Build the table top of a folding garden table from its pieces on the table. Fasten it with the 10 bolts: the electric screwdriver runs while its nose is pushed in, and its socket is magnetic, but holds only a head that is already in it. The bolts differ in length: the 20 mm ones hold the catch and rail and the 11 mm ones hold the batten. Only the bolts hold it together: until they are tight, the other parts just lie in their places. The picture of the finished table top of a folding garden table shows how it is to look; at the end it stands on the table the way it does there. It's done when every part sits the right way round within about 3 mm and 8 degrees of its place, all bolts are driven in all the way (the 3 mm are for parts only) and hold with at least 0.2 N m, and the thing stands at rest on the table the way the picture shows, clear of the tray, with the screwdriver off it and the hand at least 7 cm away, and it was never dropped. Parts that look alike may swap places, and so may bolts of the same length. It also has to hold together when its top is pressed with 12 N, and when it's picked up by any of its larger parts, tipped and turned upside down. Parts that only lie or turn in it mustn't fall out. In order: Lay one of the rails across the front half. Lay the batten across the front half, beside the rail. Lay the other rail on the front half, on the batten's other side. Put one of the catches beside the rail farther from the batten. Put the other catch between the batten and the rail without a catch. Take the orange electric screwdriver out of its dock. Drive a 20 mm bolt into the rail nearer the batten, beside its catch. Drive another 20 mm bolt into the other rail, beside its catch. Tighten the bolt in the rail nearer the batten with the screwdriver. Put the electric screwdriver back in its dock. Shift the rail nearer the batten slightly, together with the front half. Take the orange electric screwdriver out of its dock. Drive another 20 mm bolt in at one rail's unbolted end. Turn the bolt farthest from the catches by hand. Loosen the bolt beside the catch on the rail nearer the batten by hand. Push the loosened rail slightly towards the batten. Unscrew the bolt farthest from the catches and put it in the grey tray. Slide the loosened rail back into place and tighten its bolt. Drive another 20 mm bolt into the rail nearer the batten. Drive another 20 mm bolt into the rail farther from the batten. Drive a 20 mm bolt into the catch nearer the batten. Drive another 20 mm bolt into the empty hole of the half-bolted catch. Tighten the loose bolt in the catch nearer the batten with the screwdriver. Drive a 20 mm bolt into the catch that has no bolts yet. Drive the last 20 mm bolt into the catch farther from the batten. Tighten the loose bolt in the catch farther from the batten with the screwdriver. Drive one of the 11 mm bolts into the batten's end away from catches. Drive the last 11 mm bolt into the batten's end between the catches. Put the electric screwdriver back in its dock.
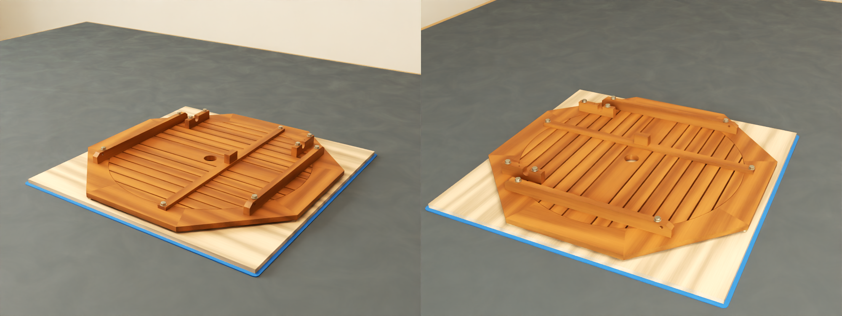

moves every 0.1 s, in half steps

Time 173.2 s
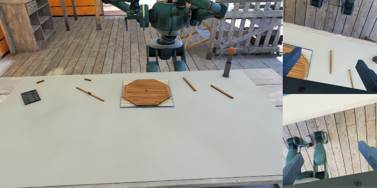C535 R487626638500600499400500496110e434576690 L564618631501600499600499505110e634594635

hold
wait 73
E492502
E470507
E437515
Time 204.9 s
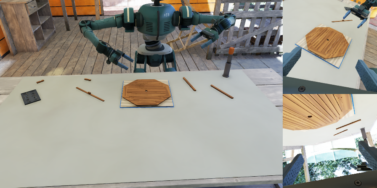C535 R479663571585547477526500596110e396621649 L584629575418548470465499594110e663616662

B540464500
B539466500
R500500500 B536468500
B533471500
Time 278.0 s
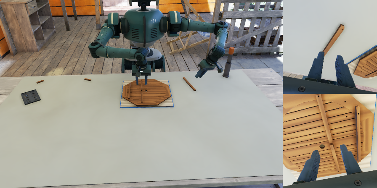C535 R498680540500598519400500500042e431630561 L594683565459589521421476444024e637620625

L497510520528446499500
L497510520528448499500
L495510520526452499500
L495506518524460499500
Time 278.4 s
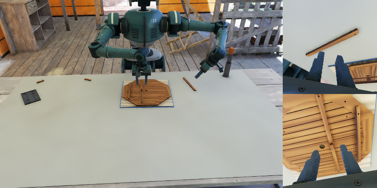C535 R498680540500598519400500500042e431630561 L593685570451584521449492414024e637620629

L497504512518472499500
L498502506510482498500
hold
L500500502
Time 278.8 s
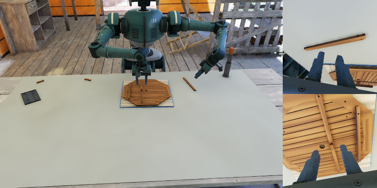C535 R498679540500598519400500500042e431630561 L592685572448583521463500407024e638620630

hold
hold
hold
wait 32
L500500500500502500504
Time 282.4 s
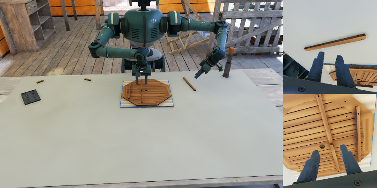C535 R498679540500598519400500500042e431630561 L592685572448583521462500407025e638620630

L498504502498508498500
L494508504496516494500
L490512506494528490500e497498478
L486514507493538488500
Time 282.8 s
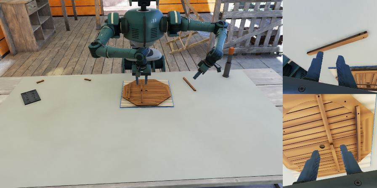C535 R498679540500598519400500500042e431630561 L591687573457586526448499415028e637620628

L482516507489546485500
L482520509487548485500
L482520509487548487500
L482518507487548487500
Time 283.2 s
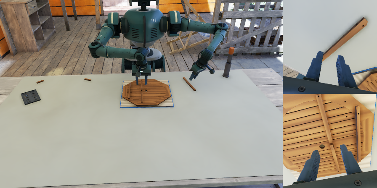C535 R498680540500598519400500500042e431630561 L587691574476593529421499439028e636621622

L482520505485548489500
L484522503482546491500
L488524501484540493500
L492526500488530495500
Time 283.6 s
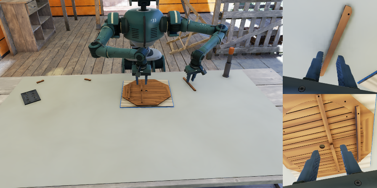C535 R498679540500598519400500500042e431630561 L583696574491597523405499468028e634623618

L496528500494518498500
L498526500498508500500
L500520500498502500500
L500512500
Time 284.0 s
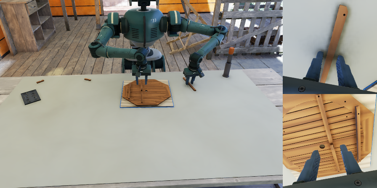C535 R498679540500598519400500500042e431630561 L583701574493597522404499473028e634625616

L500506500500500500500
L500502500500500500472
hold
hold
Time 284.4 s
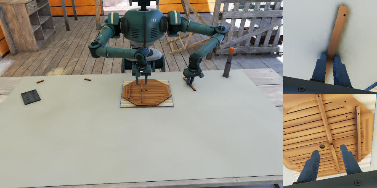C535 R498679540500598519400500500042e431630561 L583701574493597522404499473012e634625616

hold
hold
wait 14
L500494500
L500486500
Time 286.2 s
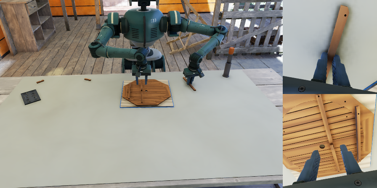C535 R498680540500598519400500500042e431630561 L583700574493597522404499473012e634625616

L494472496500502502500
L486458491498506506500
L471450485497510512500
L453450478495514518500
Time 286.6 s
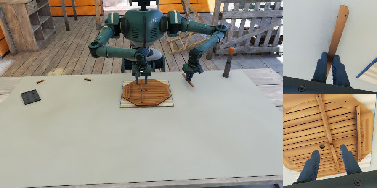C535 R498679540500598519400500500042e431630561 L578691572488597520403492479012e634623616

L435456469495518520500e488492463
R500500500500500500484 L426460462495520522500
R500496502500502496500 L420466460497520524500
R500488506501504488500 L418472460499520524500
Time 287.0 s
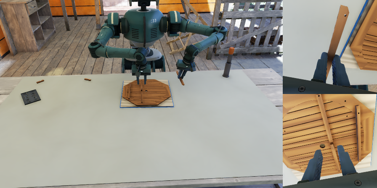C535 R498679540502598519400502501027e430630561 L562683564475595520403476494012e630623607

R499478512501510478500 L416478460499520524500
R501468516500514466500 L416478460499520526500
R501460520498518456500 L416476462501520526500
R499452524498520452500 L416476462501520524500
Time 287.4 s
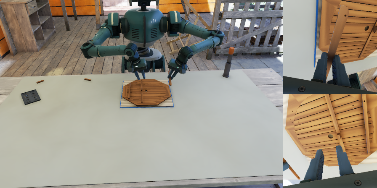C535 R498671544531594517405529512026e418633566 L543678555461588526410458508012e621626594

R499448524498522452500 L414476460503520524500
R501446524498522450500 L412476460505520526500
R505454522498520454500 L410476460505520526500
R509464520496516458500 L412476462505520524500
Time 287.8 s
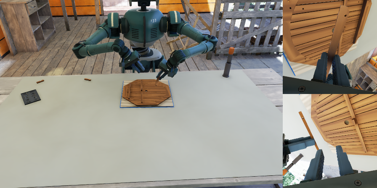C535 R499661549563577507424560524026e401638576 L523673546450579536422441520012e608630581

R515480515498512468500 L420474464507520522500
R520498509499508480500 L427474468507518520500
R518506505499506488500 L445480475505514516500
R512508503 L463488484504510510500
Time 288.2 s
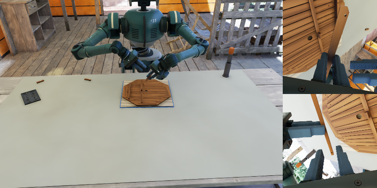C535 R503660551574567502435571528026e397642582 L509668540445570546433430526012e592632572

R506506500 L480492493502504506500
hold
hold
hold
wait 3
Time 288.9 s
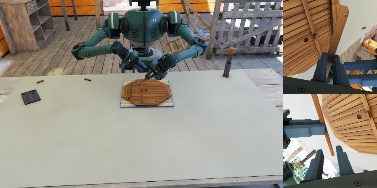C535 R503661551574567502435571528026e397642582 L508668539444568547435429526012e589632571

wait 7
R502502500
R506506500
R514512501
R520516501498498502500
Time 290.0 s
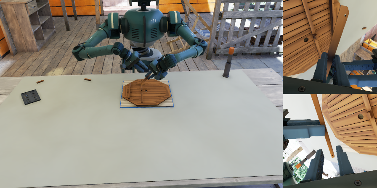C535 R505663551574567502435571527026e399643581 L508668539444568547435429526012e589632571

R524520501
R526522501
R522520501
R518516501
